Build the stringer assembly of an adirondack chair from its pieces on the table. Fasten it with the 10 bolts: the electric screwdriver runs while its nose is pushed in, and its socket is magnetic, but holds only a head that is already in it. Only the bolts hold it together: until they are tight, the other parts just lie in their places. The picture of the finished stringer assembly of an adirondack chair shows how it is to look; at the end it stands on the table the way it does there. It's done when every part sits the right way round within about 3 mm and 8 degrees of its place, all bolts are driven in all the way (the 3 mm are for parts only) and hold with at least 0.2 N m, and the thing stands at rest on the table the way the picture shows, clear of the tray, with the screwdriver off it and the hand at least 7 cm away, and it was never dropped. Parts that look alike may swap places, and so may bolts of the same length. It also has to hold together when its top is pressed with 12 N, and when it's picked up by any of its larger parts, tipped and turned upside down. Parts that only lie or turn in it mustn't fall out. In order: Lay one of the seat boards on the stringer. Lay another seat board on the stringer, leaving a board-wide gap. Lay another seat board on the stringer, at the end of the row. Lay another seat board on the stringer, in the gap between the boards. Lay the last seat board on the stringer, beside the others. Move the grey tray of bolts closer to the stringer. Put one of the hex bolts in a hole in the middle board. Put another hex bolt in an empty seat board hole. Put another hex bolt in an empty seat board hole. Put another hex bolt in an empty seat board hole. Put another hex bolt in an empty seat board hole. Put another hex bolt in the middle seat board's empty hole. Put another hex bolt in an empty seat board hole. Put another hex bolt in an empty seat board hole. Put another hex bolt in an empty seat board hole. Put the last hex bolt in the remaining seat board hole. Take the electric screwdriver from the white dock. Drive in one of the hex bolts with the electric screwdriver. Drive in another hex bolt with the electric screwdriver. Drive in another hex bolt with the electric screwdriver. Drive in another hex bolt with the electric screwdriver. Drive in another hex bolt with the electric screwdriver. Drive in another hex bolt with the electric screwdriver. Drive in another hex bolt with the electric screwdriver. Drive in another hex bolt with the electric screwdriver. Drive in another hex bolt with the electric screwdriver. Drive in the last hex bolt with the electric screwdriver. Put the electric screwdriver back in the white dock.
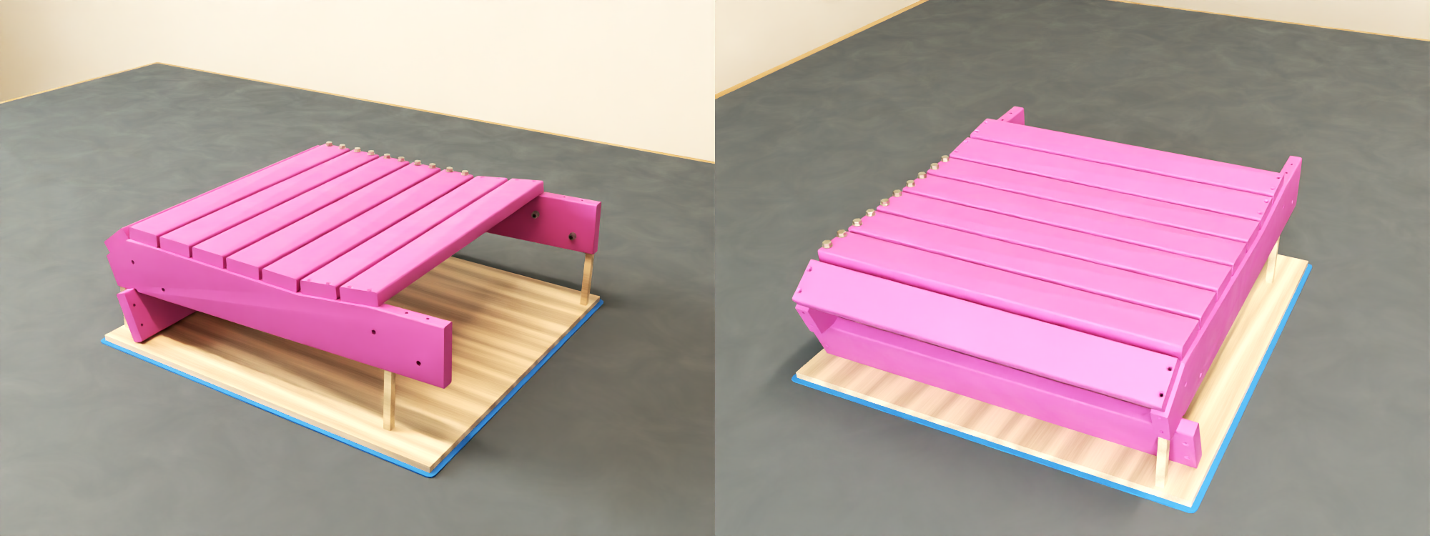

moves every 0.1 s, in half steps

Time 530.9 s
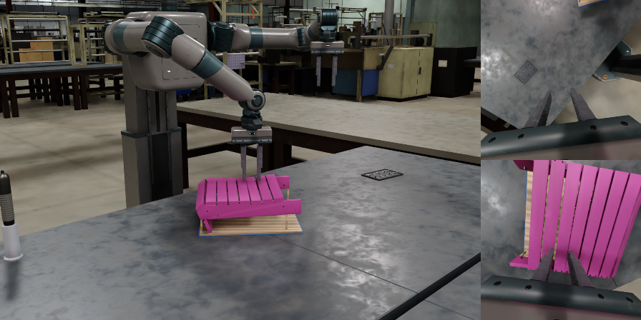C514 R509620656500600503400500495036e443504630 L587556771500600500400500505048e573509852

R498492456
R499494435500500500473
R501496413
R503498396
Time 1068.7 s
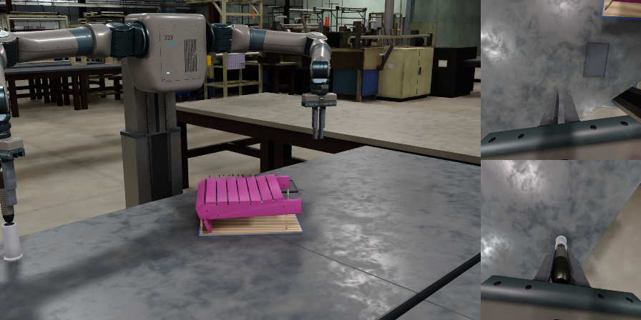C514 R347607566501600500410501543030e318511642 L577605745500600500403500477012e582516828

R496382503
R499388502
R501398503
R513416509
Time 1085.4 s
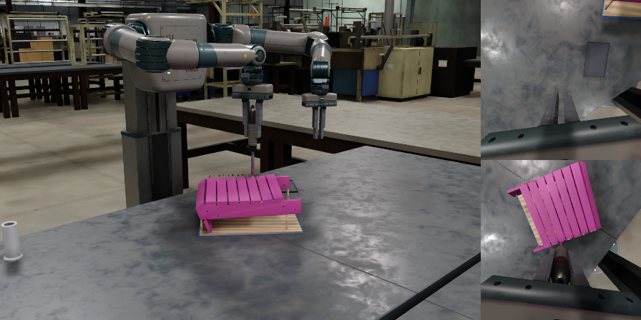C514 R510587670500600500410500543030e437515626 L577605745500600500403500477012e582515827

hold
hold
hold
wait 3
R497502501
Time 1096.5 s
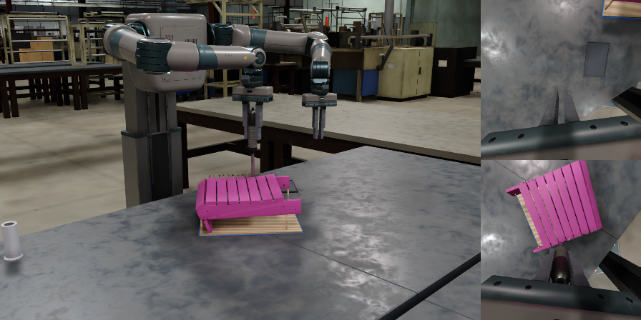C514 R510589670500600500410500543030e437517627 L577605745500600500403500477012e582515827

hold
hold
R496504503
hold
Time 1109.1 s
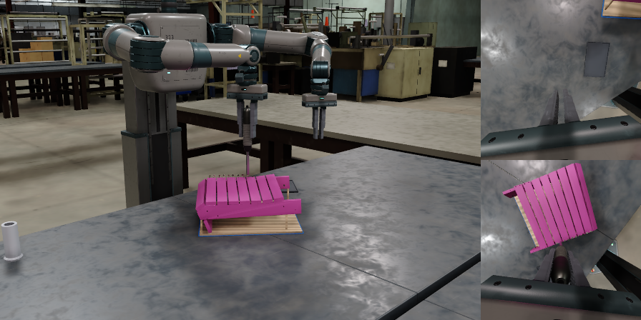C514 R506587669500600500410500543030e433515625 L577605745500600500403500477012e582515827

hold
hold
hold
hold
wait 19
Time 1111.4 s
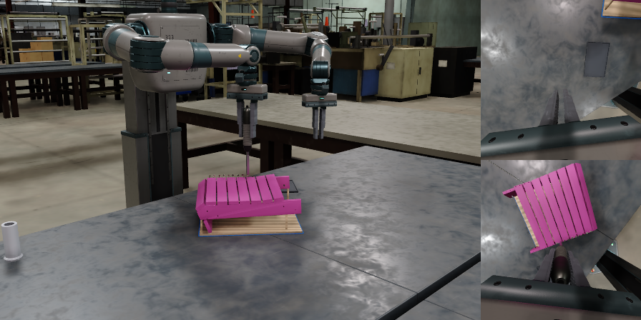C514 R506587669500600500410500543030e433515625 L577605745500600500403500477012e582515827

hold
hold
hold
hold
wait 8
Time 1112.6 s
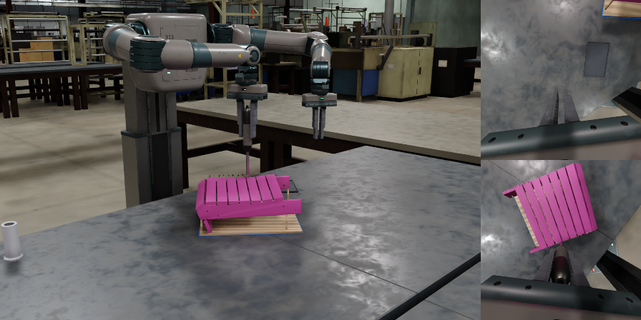C514 R506587669500600500410500543030e433515625 L577605745500600500403500477012e582515827

hold
hold
hold
hold
R499502502
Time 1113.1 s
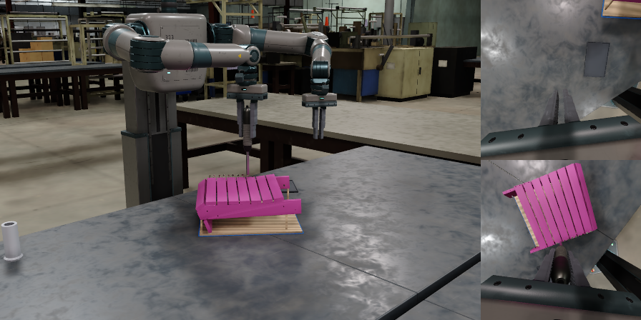C514 R506587669500600500410500543030e433515625 L577605745500600500403500477012e582515827

hold
R502500501
R502500501
hold
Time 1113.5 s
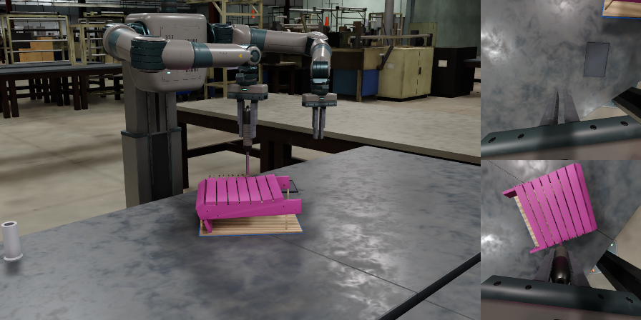C514 R506587670499600500410499543030e434515625 L577605745500600500403500477012e582515827

hold
hold
hold
hold
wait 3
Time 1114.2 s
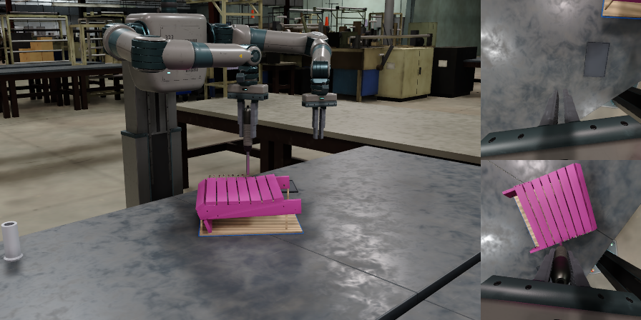C514 R506587670499600500410499543030e434515625 L577605745500600500403500477012e582515827

hold
hold
hold
hold
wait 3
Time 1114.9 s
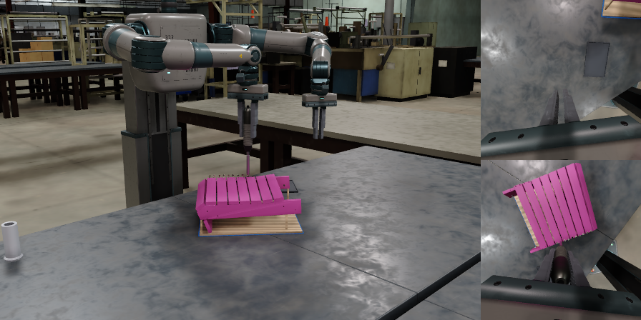C514 R506587670499600500410499543030e434515625 L577605745500600500403500477012e582515827

hold
hold
hold
hold
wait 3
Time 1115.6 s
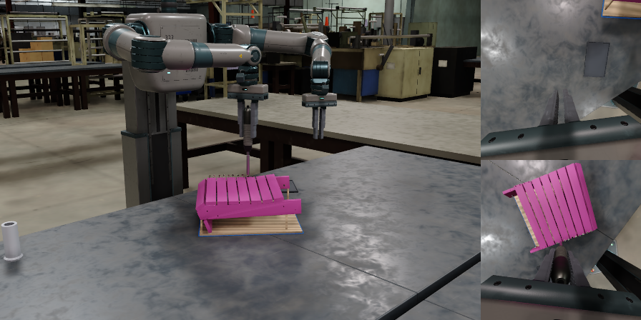C514 R506587670499600500410499543030e434515625 L577605745500600500403500477012e582515827

hold
hold
hold
hold
hold
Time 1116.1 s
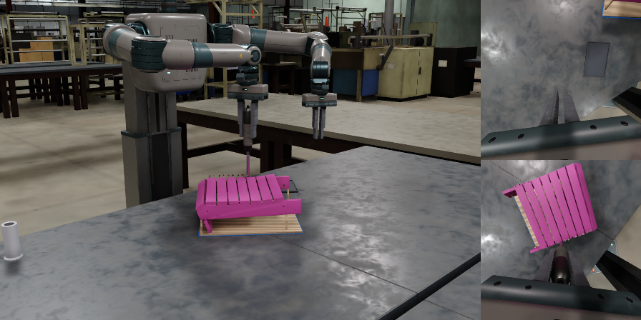C514 R506587670499600500410499543030e434515625 L577605745500600500403500477012e582515827

hold
hold
hold
hold
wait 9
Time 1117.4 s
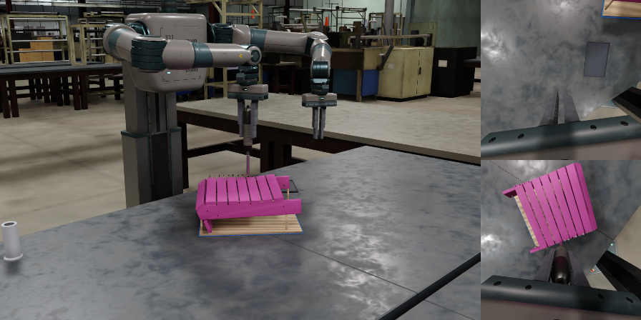C514 R506587670499600500410499543030e434515625 L577605745500600500403500477012e582515827

hold
hold
hold
hold
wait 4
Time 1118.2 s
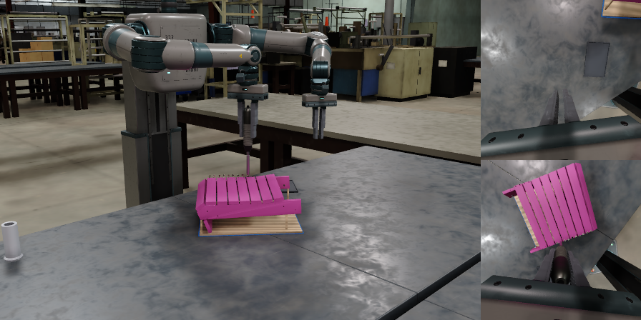C514 R506587670499600500410499543030e434515625 L577605745500600500403500477012e582515827

hold
hold
hold
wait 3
R498498499
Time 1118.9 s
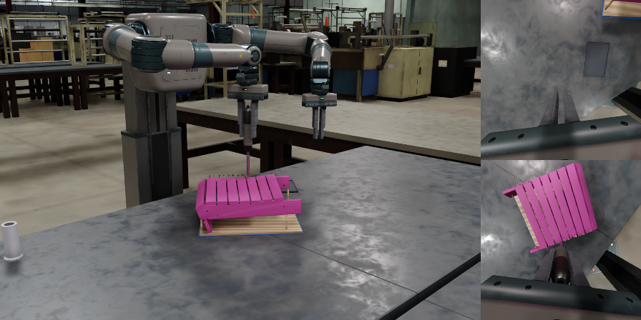C514 R506587670500600500410499543030e434515625 L577605745500600500403500477012e582515827

hold
R499500497
hold
R499502497
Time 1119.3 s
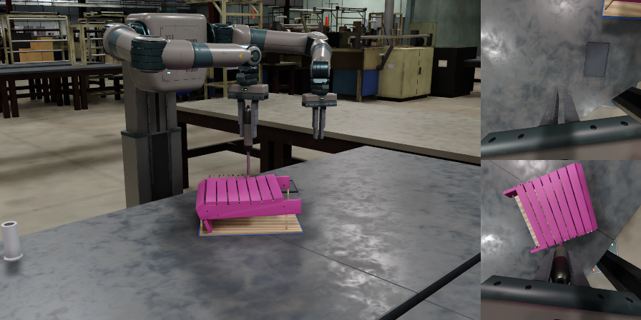C514 R506587669500600500410500543030e434515625 L577605745500600500403500477012e582515827

R498502499
R499502502
R496502503
hold
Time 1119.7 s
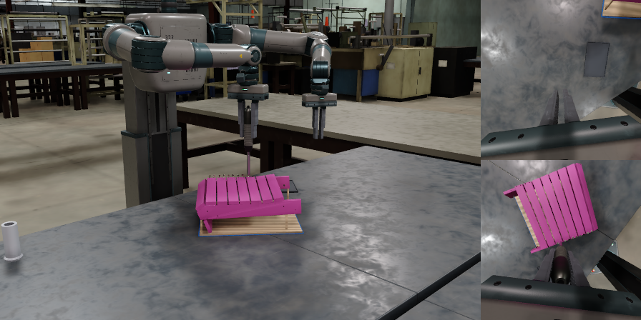C514 R506587669500600500410500543030e434515625 L577605745500600500403500477012e582515827

R495500502
R496500500
R496502500
R497504501
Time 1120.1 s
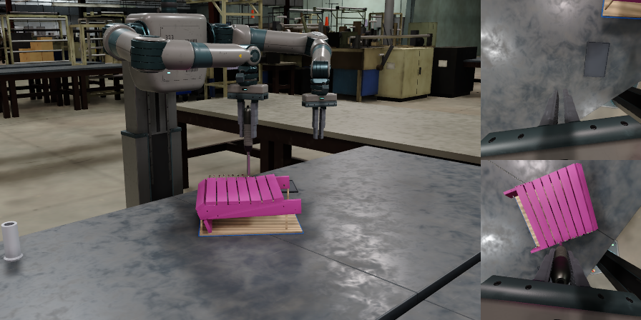C514 R506587669500600500410500543030e434515625 L577605745500600500403500477012e582515827

R497508501
R495510502
R495512502
hold
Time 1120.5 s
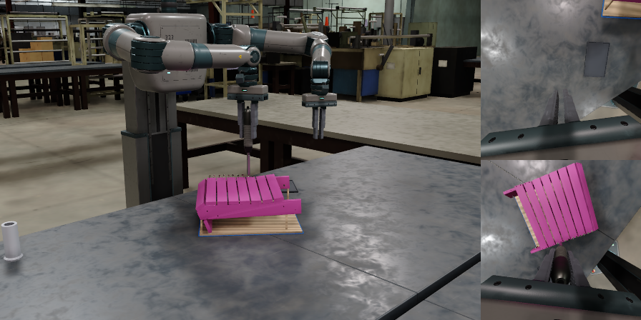C514 R506588669500600500410501543030e434516625 L577605745500600500403500477012e582515827

R497508501
hold
hold
hold
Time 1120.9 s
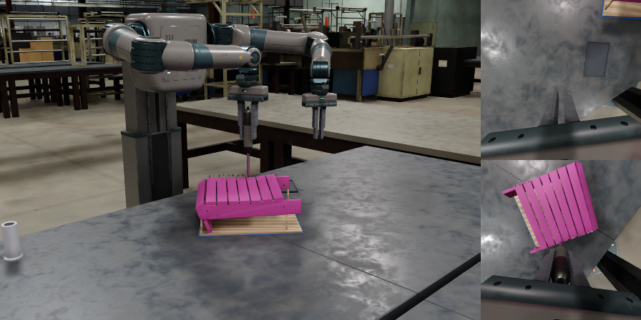C514 R506588669500600500410500543030e434516625 L577605745500600500403500477012e582515827

hold
hold
R496504500
hold
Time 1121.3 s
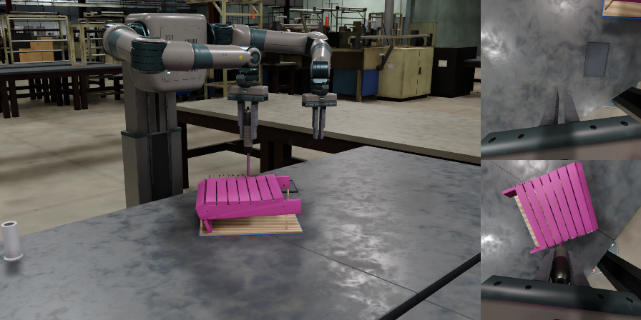C514 R506588669500600500410500543030e434516625 L577605745500600500403500477012e582515827

hold
R497506501
hold
hold
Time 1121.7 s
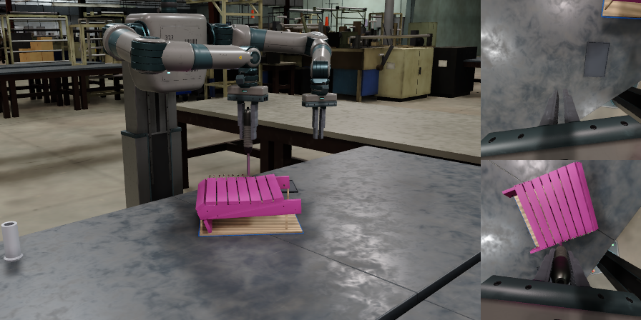C514 R506589669500600500410500543030e434516625 L577605745500600500403500477012e582515827

hold
hold
R497506501
hold
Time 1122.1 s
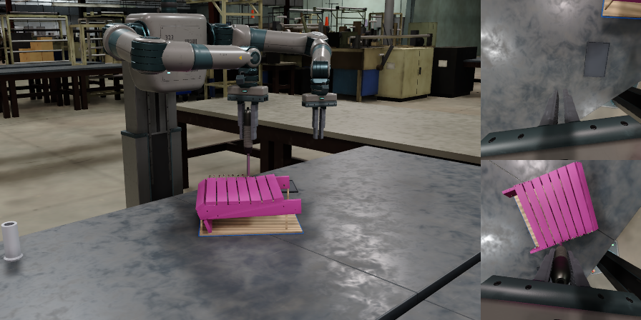C514 R506589669500600500410500543030e434516625 L577605745500600500403500477012e582515827

hold
hold
hold
hold
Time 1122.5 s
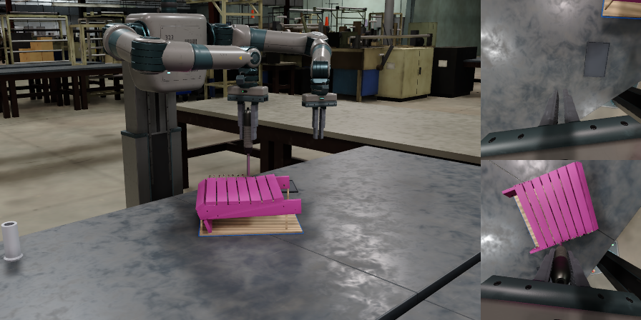C514 R506589669500600500410500543030e434516625 L577605745500600500403500477012e582515827

hold
hold
hold
hold
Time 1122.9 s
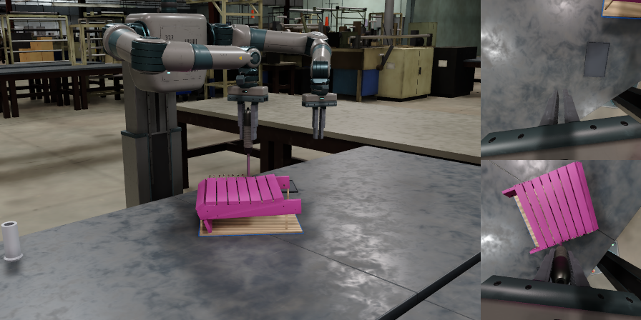C514 R506589669500600500410500543030e434516625 L577605745500600500403500477012e582515827

R497506501
hold
hold
hold
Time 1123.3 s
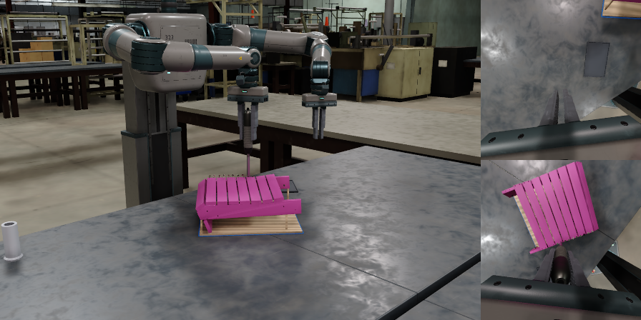C514 R506589669500600500410500543030e434516625 L577605745500600500403500477012e582515827

hold
hold
hold
hold
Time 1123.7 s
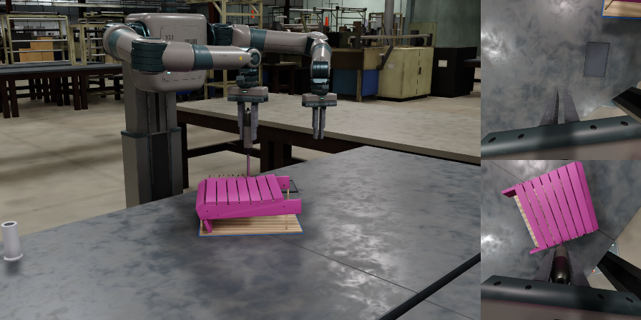C514 R506589669500600500410500543030e434516625 L577605745500600500403500477012e582515827

hold
hold
hold
R497504501
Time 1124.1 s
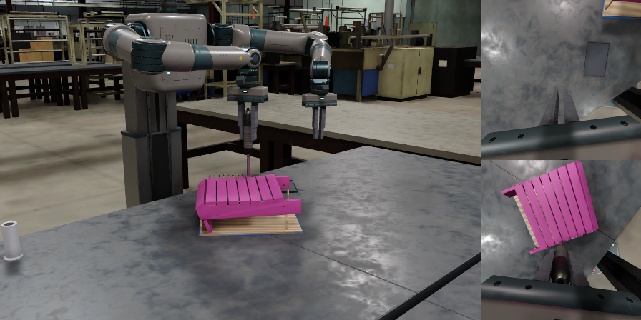C514 R506589669500600500410500543030e434517625 L577605745500600500403500477012e582515827

hold
R497506501
hold
hold
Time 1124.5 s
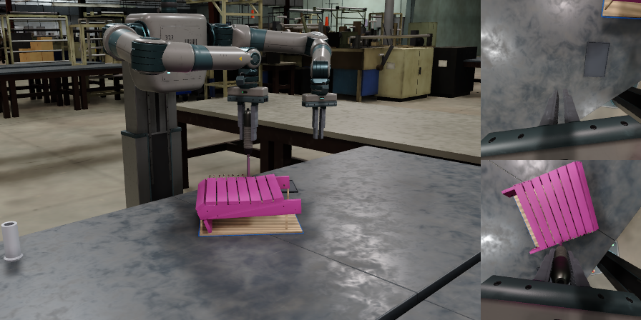C514 R506589669500600500410500543030e434517625 L577605745500600500403500477012e582515827

hold
R496506500
hold
hold
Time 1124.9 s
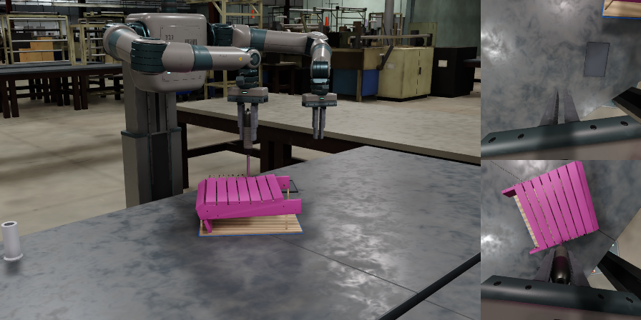C514 R506590669500600500410500543030e434517625 L577605745500600500403500477012e582515827

hold
R498506499
hold
hold
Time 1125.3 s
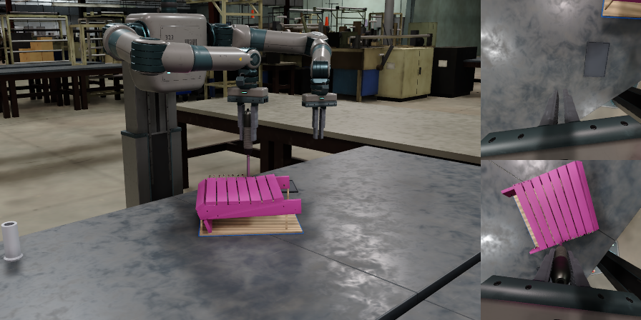C514 R506590669500600500410500543030e434517625 L577605745500600500403500477012e582515827

hold
hold
hold
R497506501
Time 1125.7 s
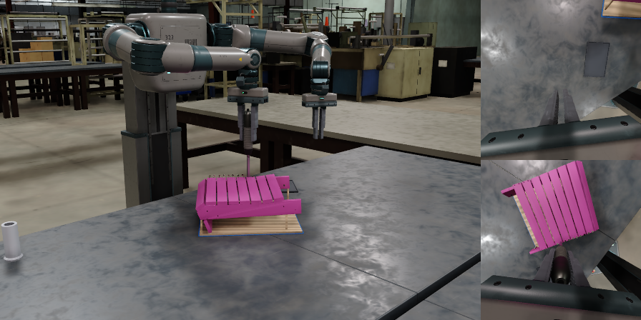C514 R506590669500600500410500543030e434517625 L577605745500600500403500477012e582515827

hold
hold
hold
hold
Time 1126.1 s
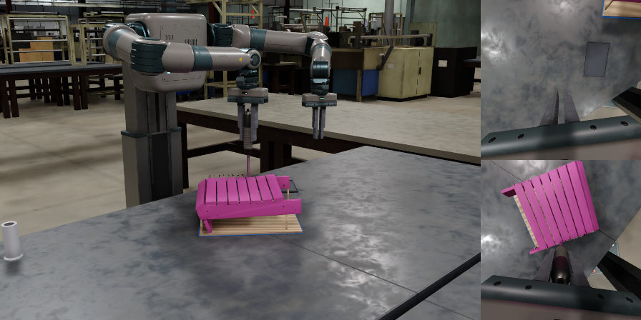C514 R506590669500600500410500543030e434517625 L577605745500600500403500477012e582515827

R497506501
hold
R499502502
R500496500
R500492500
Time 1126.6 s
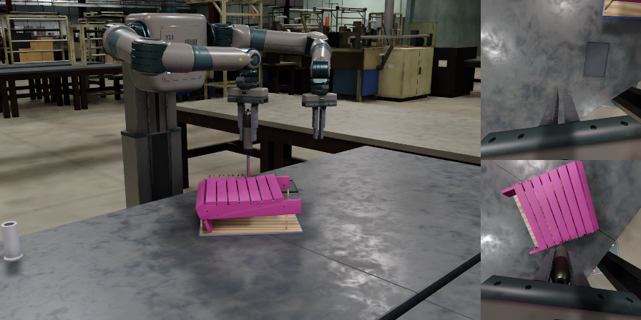C514 R506590669500600500410500543030e434517625 L577605745500600500403500477012e582515827

hold
hold
hold
hold
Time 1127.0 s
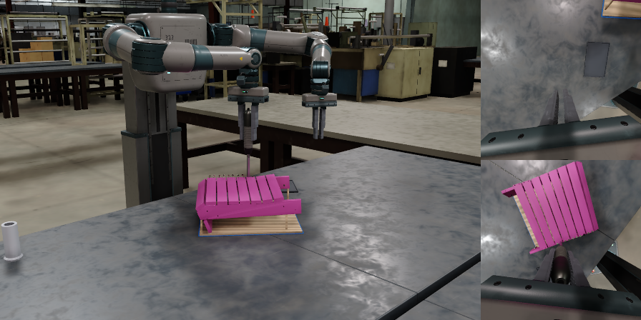C514 R506589669499600500410499543030e434517625 L577605745500600500403500477012e582515827

hold
hold
hold
hold
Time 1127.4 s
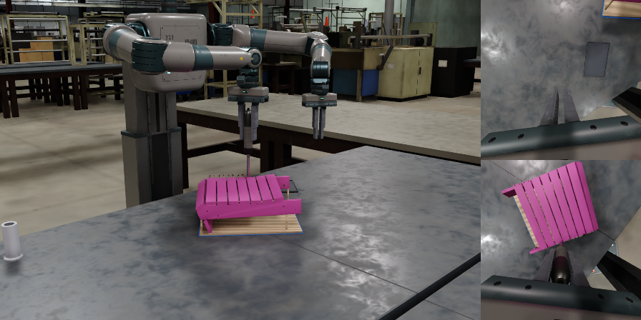C514 R506589669499600500410499543030e434517625 L577605745500600500403500477012e582515827

hold
hold
hold
hold
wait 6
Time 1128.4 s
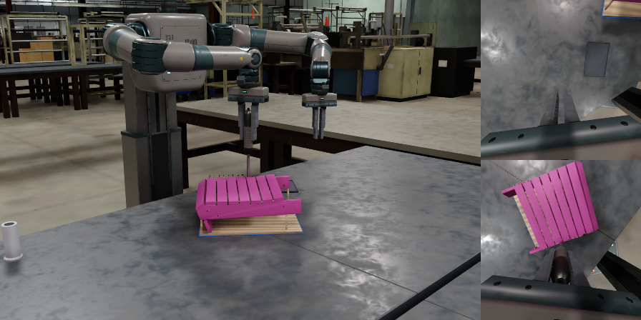C514 R506589669499600500410499543030e434517625 L577605745500600500403500477012e582515827

hold
hold
hold
hold
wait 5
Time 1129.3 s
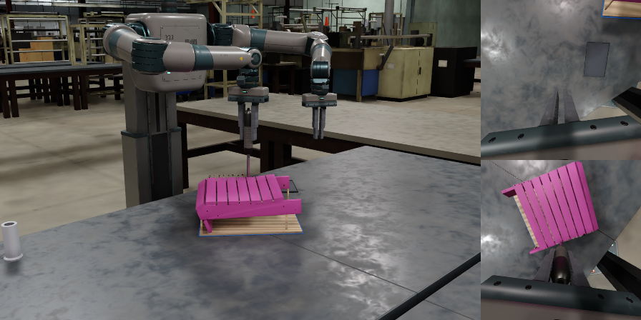C514 R506589669499600500410499543030e434517625 L577605745500600500403500477012e582515827

hold
hold
hold
hold
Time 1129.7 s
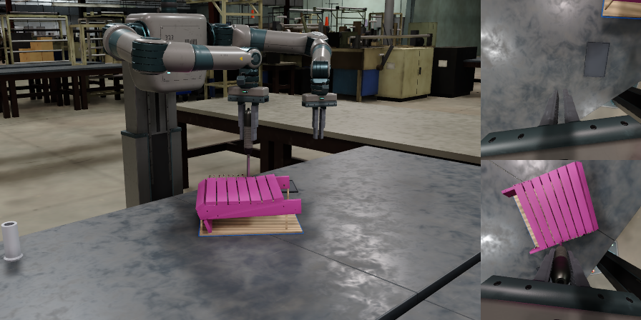C514 R506589669499600500410499543030e434517625 L577605745500600500403500477012e582515827

hold
hold
hold
hold
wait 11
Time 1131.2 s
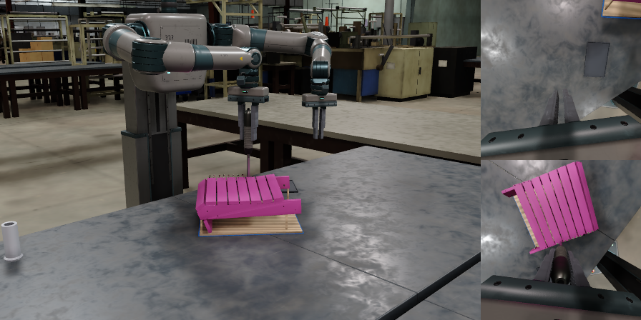C514 R506589669499600500410499543030e434517625 L577605745500600500403500477012e582515827

hold
hold
hold
hold
hold
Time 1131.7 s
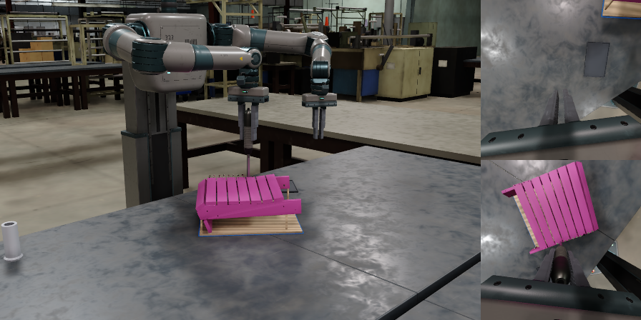C514 R506589669499600500410499543030e434517625 L577605745500600500403500477012e582515827

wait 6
R497492501
R497484501
R496476500
R493470501
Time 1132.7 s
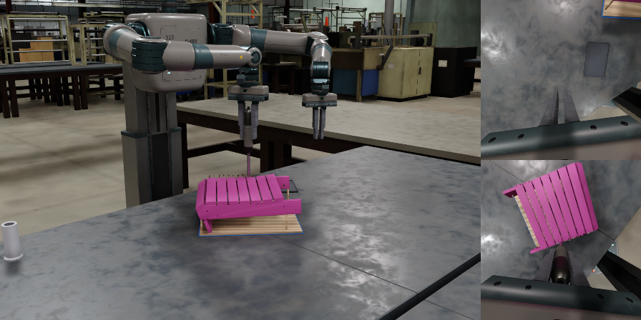C514 R506588669500600500410500543030e434516625 L577605745500600500403500477012e582515828

R483476498
R472482497
R471490496
R472498497
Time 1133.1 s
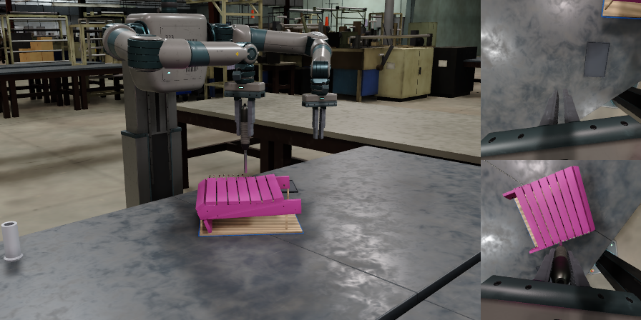C514 R503585669500600500410500543030e431515624 L577605745500600500403500477012e582515828

R480504499
R487506500
R493506501
R495506502
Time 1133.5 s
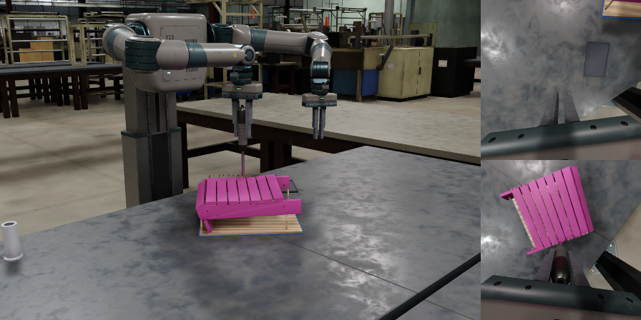C514 R502587669500600500410500543030e430515623 L577605745500600500403500477012e582515828

R495504502
hold
hold
hold
